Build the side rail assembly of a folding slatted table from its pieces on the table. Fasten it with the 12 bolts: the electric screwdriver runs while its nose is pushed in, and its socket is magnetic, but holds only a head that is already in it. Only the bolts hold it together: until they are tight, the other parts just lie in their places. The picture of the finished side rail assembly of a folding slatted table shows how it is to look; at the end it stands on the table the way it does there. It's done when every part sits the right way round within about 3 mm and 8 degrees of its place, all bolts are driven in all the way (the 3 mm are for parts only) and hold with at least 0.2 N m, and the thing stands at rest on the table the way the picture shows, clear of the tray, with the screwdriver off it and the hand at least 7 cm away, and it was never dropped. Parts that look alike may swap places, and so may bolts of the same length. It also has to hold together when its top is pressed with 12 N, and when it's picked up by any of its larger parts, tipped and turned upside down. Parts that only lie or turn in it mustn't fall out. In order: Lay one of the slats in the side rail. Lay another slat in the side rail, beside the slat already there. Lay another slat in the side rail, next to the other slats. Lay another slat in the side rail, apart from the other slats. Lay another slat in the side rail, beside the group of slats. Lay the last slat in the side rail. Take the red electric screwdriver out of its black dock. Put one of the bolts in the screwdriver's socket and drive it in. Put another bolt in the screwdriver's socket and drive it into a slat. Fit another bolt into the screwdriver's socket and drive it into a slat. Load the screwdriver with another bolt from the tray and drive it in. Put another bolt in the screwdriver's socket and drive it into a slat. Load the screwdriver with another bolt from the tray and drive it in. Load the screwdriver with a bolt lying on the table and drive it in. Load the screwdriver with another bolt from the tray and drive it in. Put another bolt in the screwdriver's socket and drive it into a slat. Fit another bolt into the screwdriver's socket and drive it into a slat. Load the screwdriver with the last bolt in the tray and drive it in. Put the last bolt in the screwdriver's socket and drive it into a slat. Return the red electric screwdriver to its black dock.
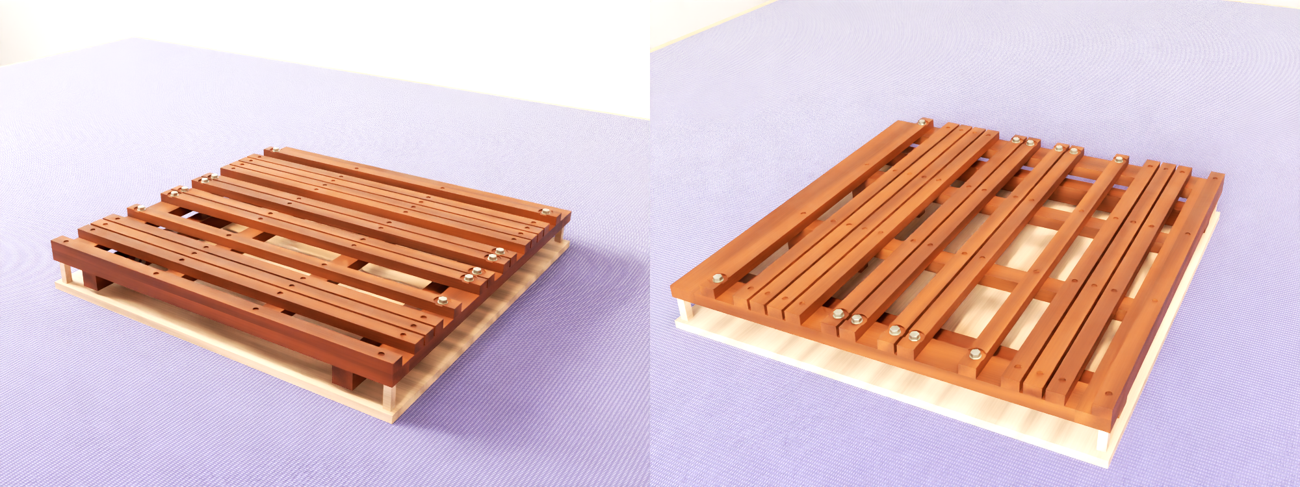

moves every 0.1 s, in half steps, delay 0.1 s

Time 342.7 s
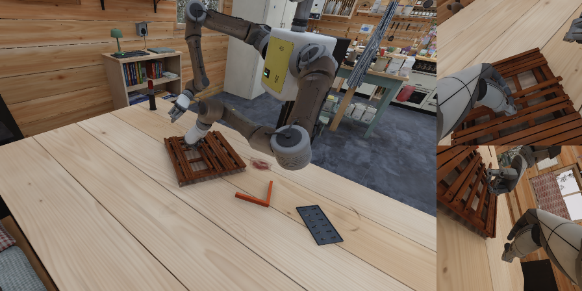C535 R452627477442577472510473404001t518538622i519563624m507547580r489544571e473513547 L486638441520587544581459543000t518460622i519439623m507452568r489454560e560578366

Lt503492497
Lt503492497
Lt503492497
Lt503492497
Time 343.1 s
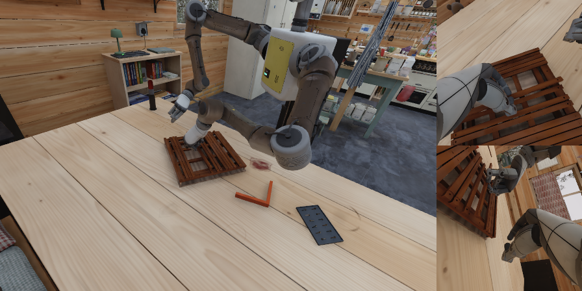C535 R452627477442577472510473404001t518538622i519563624m507547580r489544571e473513547 L486638441520587544581459543000t518460622i519439623m507452568r489454560e560578366

Lt503492497
Lt503492497
Lt503492497
Lt503491497
Lt503491497
Lt503492496
